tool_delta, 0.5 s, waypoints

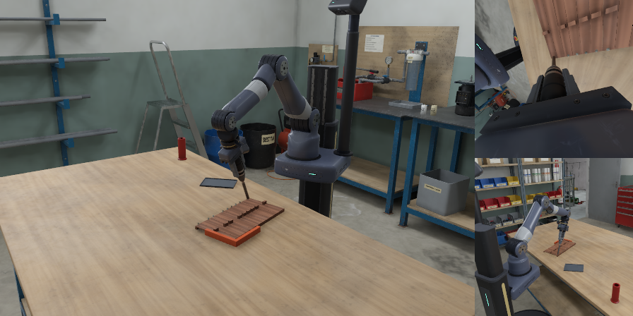R 9 512 1481, 24 91 33, -55 41 -73, 36. Base. Camera 660, 0 30 95, 100 0 0

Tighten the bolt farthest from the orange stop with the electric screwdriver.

R501485489483500500465 B500500500
